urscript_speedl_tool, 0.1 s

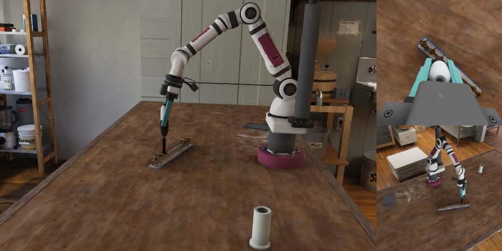R -85 314 1253, -25 97 -5, -22 -1 98, 30. Camera 470, 1 25 97, 100 -2 0

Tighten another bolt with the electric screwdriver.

speedl(in_tool([0.002, -0.002, 0.007, 0.00, 0.00, 0.00]), a=5)
rq_move(191)
